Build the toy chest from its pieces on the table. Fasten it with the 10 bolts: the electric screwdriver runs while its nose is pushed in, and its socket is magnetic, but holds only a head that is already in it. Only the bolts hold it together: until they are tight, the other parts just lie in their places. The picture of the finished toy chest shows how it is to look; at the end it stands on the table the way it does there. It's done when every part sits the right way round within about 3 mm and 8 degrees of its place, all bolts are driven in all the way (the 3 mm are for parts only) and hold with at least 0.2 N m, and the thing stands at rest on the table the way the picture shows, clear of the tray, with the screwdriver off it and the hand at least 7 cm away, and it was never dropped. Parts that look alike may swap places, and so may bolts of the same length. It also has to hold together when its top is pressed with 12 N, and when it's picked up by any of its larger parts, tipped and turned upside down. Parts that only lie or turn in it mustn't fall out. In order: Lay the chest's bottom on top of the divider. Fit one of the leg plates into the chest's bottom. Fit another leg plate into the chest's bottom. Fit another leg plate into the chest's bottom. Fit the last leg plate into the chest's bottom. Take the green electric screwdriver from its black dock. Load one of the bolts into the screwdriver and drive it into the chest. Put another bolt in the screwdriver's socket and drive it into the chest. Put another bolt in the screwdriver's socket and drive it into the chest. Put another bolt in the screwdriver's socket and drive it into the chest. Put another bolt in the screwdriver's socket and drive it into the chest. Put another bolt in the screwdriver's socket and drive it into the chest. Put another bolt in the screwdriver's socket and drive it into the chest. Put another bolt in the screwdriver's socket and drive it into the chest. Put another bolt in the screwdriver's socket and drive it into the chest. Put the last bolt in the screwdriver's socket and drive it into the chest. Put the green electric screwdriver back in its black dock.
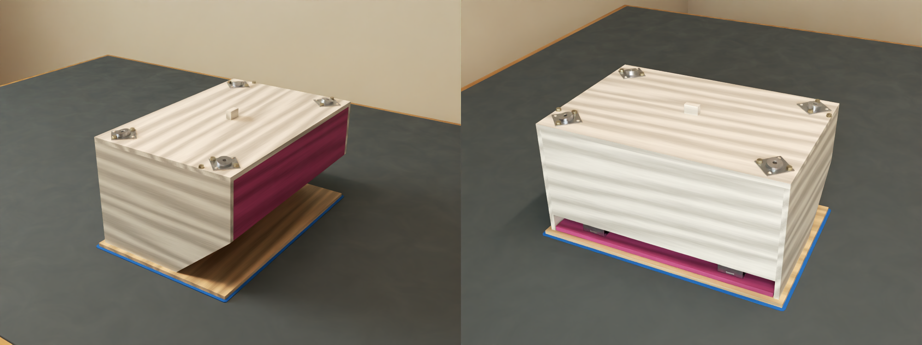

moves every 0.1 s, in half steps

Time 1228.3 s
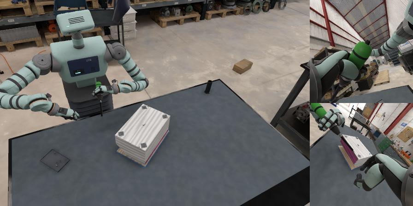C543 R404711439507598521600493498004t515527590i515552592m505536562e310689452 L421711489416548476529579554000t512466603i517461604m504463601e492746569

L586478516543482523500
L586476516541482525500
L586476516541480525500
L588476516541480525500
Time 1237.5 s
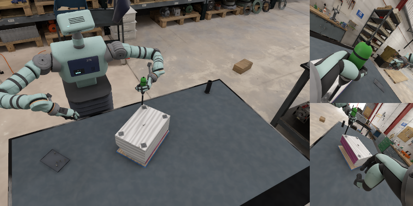C543 R404711439507598521600493498004t515527590i515552592m505536562e310689452 L484704497407520468466494594000t512465603i517461604m504463601e512708607

hold
L498500502
L496500502
L496500502
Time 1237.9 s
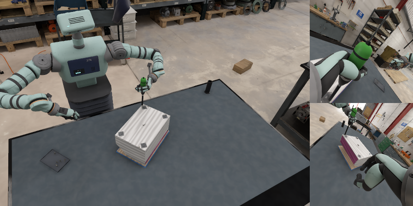C543 R404711439507598521600493498004t515527590i515552592m505536562e310689452 L484705497407520468466494594000t512465603i517461604m504463601e512709607

hold
L498498502
L498500502
hold
L500502502
L500502502
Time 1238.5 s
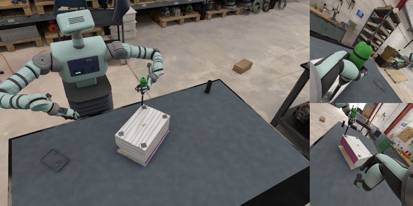C543 R404711439507598521600493498004t515527590i515552592m505536562e310689452 L484705497407521468466494594000t512465603i517461604m504463601e512709607

L498502502
L498502502
hold
hold
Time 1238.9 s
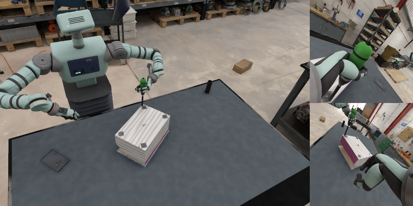C543 R404712439507598521600493498004t515527590i515552592m505536562e310689452 L484706497407521468466494594000t512465603i517461604m504463601e511709607

hold
hold
hold
hold
